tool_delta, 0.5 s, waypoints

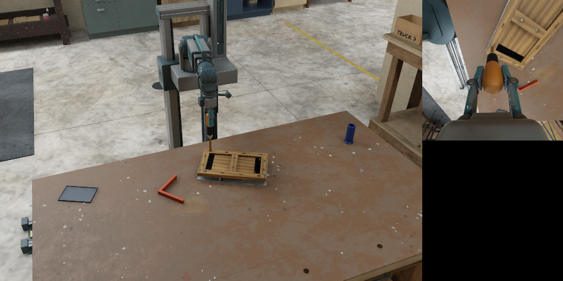R -27 994 1616, 0 100 -1, 34 -1 -94, 34. Base. Camera 1209, -1 56 83, 100 2 0

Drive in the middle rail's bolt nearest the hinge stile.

R502504476501500500466 B500500500
